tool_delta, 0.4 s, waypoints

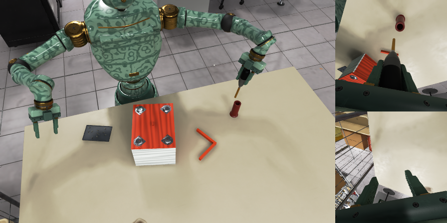R -527 924 550, -12 85 -51, 75 42 52, 62. L 346 916 833, -30 92 -24, 69 3 -72, 36. Base. Camera 1219, -1 82 58, 100 2 0

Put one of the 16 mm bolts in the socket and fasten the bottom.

R500500500500500500500 L378403528520463507490
